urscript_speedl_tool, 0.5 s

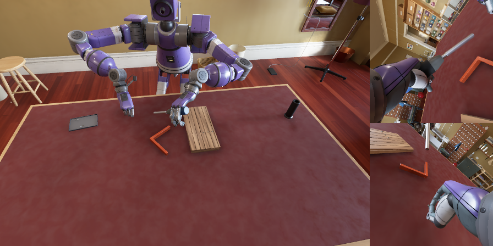R -283 736 744, 0 100 1, 36 1 -93, 0, tips 18 41 105, 19 54 107, 7 45 62, -10 43 55. L -8 615 577, 8 83 -55, 78 29 56, 0, tips 20 -68 114, 22 -74 125, 6 -43 121, -13 -61 121. Base. Camera 789, 1 73 68, 100 -2 0

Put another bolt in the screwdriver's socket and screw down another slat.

speedl(in_tool([-0.008, 0.019, -0.008, -0.11, 0.16, 0.66]), a=5) # right
rq_move(255) # right
set_thumb([0.000, 0.000, 0.000]) # right
set_index([0.000, 0.000, 0.000]) # right
set_middle([0.000, 0.000, 0.000]) # right
set_ring([0.000, 0.000, 0.000]) # right
speedl(in_tool([0.000, 0.000, 0.000, 0.00, 0.00, 0.00]), a=5) # left
rq_move(255) # left
set_thumb([0.000, 0.000, 0.000]) # left
set_index([0.000, 0.000, 0.000]) # left
set_middle([-0.001, -0.004, 0.004]) # left
set_ring([0.000, 0.000, 0.000]) # left
set_base([0.000, 0.000, 0.000])
